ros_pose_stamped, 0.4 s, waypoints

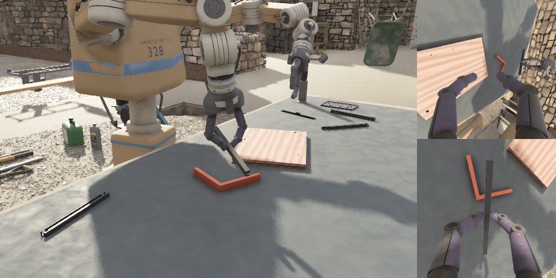R 455 -356 896, 0 27 -96, 75 63 18, 3, tips 0 -10 145, 0 10 146. L 535 29 957, 1 -71 -71, 0 -71 71, 35, tips 0 26 146, 0 -26 146. Base. Camera 726 -1145 1196, -36 88 -33, 93 38 0
right_pose: {position: {x: 0.4547, y: -0.3557, z: 0.8962}, orientation: {x: -0.408, y: -0.902, z: -0.127, w: 0.055}}
right_gripper: {position: 0.0025}
right_thumb: {thumb_x: 0.0000, thumb_y: -0.0096, thumb_z: 0.1448}
right_index: {index_x: 0.0000, index_y: 0.0095, index_z: 0.1459}
left_pose: {position: {x: 0.5347, y: 0.0294, z: 0.9569}, orientation: {x: 0.924, y: 0.000, z: 0.004, w: 0.382}}
left_gripper: {position: 0.0354}
left_thumb: {thumb_x: 0.0000, thumb_y: 0.0265, thumb_z: 0.1461}
left_index: {index_x: 0.0000, index_y: -0.0255, index_z: 0.1464}
base: {forward: 0.0000, left: 0.0000, turn_left: 0.000}

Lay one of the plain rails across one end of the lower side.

right_pose: {position: {x: 0.4780, y: -0.2104, z: 0.9225}, orientation: {x: -0.231, y: -0.942, z: -0.237, w: 0.058}}
right_gripper: {position: 0.0000}
right_thumb: {thumb_x: 0.0000, thumb_y: 0.0194, thumb_z: 0.1268}
right_index: {index_x: 0.0000, index_y: -0.0333, index_z: 0.1132}
left_pose: {position: {x: 0.5346, y: 0.0297, z: 0.9568}, orientation: {x: 0.924, y: 0.000, z: 0.004, w: 0.382}}
left_gripper: {position: 0.0359}
left_thumb: {thumb_x: 0.0000, thumb_y: 0.0268, thumb_z: 0.1455}
left_index: {index_x: 0.0000, index_y: -0.0255, index_z: 0.1463}
base: {forward: 0.0001, left: 0.0001, turn_left: 0.001}
